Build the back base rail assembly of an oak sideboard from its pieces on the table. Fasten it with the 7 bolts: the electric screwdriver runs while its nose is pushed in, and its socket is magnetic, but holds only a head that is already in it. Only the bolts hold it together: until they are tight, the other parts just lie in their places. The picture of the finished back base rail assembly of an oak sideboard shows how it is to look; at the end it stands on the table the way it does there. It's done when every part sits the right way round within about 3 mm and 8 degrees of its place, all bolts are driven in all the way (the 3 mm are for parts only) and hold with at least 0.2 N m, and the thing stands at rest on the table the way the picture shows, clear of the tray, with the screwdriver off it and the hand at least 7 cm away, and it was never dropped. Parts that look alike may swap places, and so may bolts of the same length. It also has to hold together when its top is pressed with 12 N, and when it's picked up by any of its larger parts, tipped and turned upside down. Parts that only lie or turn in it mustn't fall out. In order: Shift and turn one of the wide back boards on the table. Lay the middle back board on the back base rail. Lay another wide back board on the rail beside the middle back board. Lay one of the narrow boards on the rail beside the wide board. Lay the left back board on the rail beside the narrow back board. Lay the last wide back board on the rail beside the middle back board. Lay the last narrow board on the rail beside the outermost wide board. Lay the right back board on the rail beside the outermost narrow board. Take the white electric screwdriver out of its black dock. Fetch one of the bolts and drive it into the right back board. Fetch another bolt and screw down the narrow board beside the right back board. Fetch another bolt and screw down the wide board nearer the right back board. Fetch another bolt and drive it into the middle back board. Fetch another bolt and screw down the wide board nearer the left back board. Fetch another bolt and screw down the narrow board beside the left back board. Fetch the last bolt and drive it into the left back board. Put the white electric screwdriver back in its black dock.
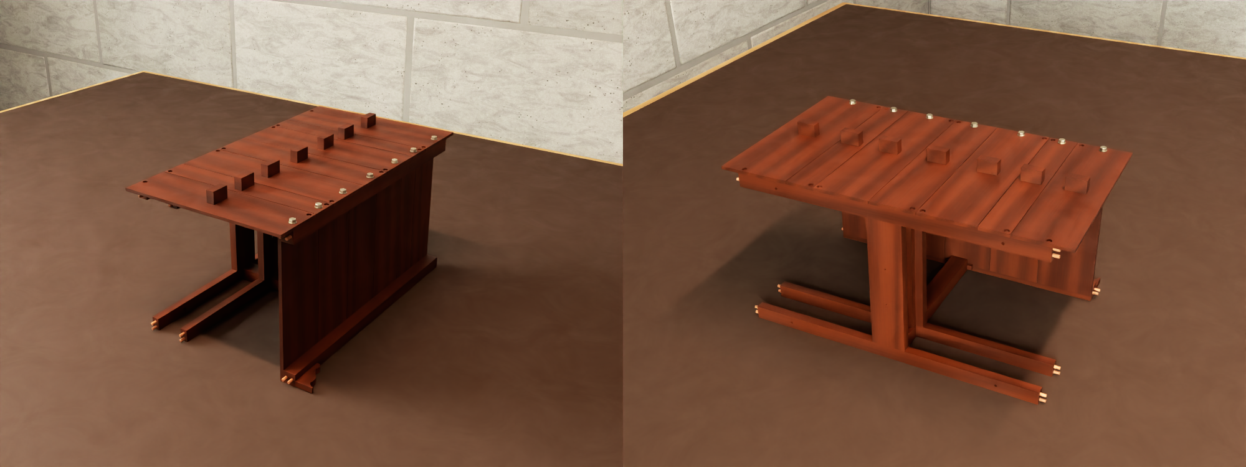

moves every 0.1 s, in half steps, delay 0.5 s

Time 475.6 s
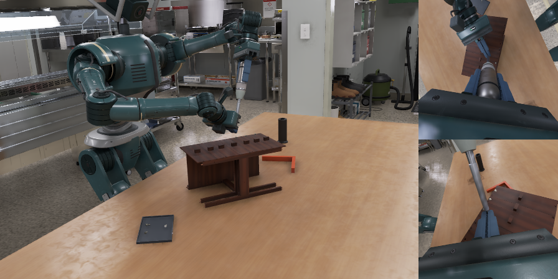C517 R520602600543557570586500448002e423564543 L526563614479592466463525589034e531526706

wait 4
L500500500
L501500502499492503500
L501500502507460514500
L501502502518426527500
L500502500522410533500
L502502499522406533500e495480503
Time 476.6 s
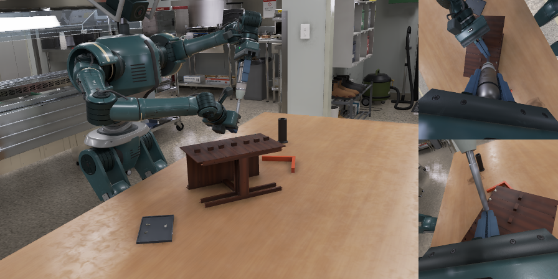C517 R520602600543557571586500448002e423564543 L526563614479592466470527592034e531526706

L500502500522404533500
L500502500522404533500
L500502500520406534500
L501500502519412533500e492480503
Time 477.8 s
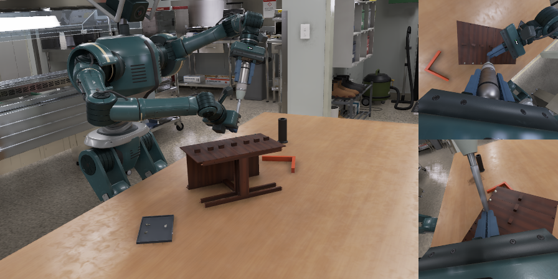C517 R520601600543556571586500448001e424564543 L527563613479591465406471481034e529519708

hold
hold
hold
hold
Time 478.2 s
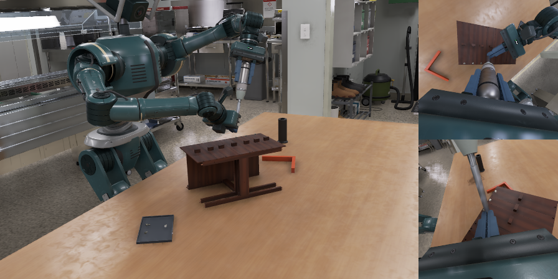C517 R520601600543556571586500448001e423564543 L527563613479591465406471482034e529519708

hold
hold
L500498500501500497500
hold
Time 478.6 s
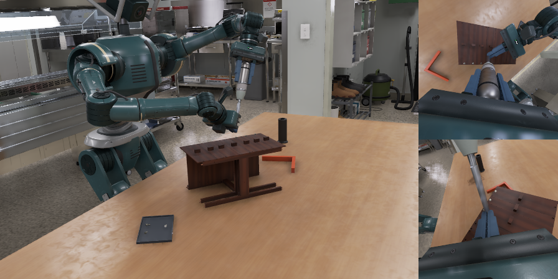C517 R520601600543556571586500448001e423564543 L527563613479591465406471482034e529519708

hold
hold
hold
hold
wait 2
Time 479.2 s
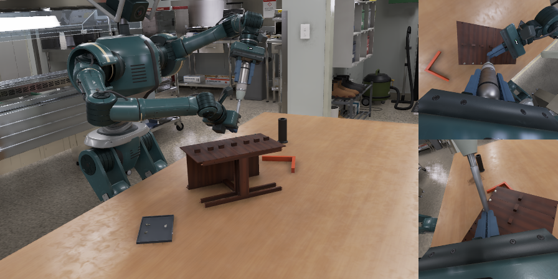C517 R520602600543556571586500448001e423564543 L527563613479591465406471482034e529519707

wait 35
R498502501500500500516
hold
hold
hold
R499498498
R497492492
R492484484e488486493
R478472467501502502500
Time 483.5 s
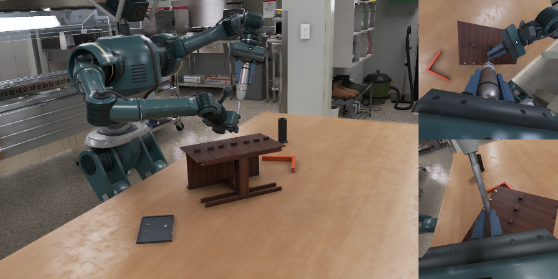C517 R520602601543556571586500448014e423564543 L528563613480591465406472482034e529519707

R464464449502504506500
R454464434502512518500 L491498497506500498500
R448472429505522530494 L480496492512500492500
R443484425507532543500 L460496483520500487500
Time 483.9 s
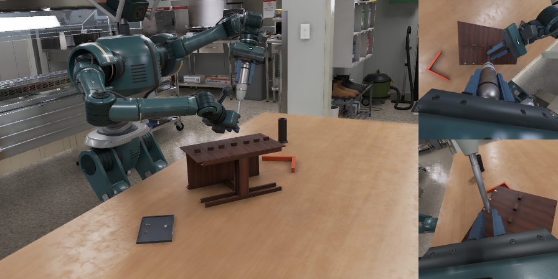C517 R519601600543556571586500448017e423564543 L528563613480592465406472482034e529519707

R442496426508542552500 L443500475528500481500
R442508430509548557500 L435504471533500478500
R440514434509552557500 L437510470533500478500
R441518436508554555500e462470497 L456516481525498483500
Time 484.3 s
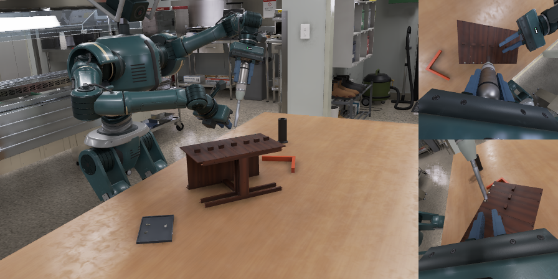C517 R511594588543559569581508443017e415559539 L526563613481593468405474481034e529518706

R443520435505556554500 L477518491513500491500
R445522435503558551500 L493516500505500497500
R444528434500558548500 L498512501
R441532436501560545500 L500504500
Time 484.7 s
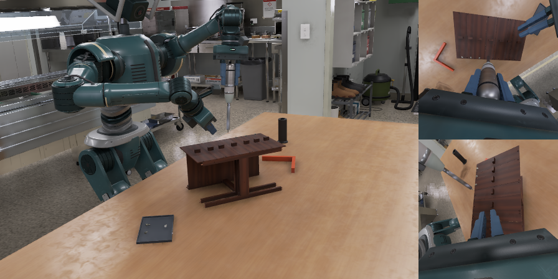C517 R498594572538571559550539422011e404552537 L514564607494599489403492477034e522510692

R440536439499562542500 L500500500
R444538441498564540500
R447542442497566538500
R447548442494568535500
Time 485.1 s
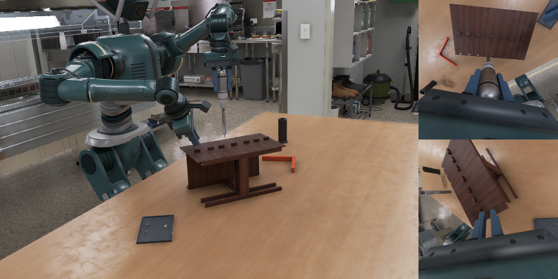C517 R486598557531583547496550414011e396547536 L510568605501600499403500476034e517508681

R445554443492570534500
R447554449490572533500
R448554450488574529500
R455556453488574525500
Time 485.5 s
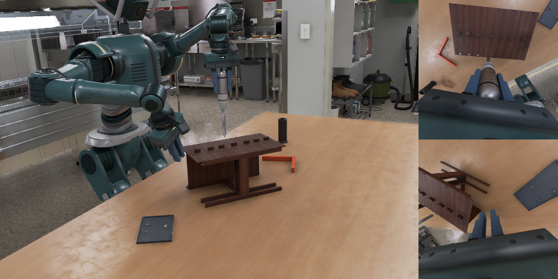C517 R474606544523591534443540428011e389546537 L510569605501600499403500476034e518508681

R461558456487576523500e502502499
R466564460484572520500
R471564464484562515500
R477566477489544509500
